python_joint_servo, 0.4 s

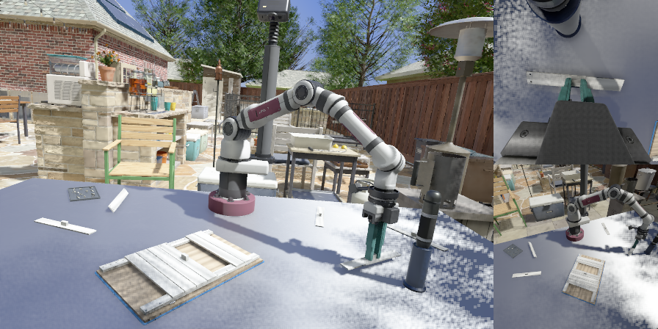R joints -48 58 68 -16 62 2, 343 385 34, 1 1 -100, 50 -87 0, 17. Camera 1064 57 396, -98 -1 -21, -3 100 7
arm.servo_j([-0.842, 1.021, 1.193, -0.286, 1.077, 0.035])
arm.gripper.move(0.017)

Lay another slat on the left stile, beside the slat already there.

arm.servo_j([-0.709, 0.819, 1.480, -0.258, 0.983, -0.346])
arm.gripper.move(0.000)
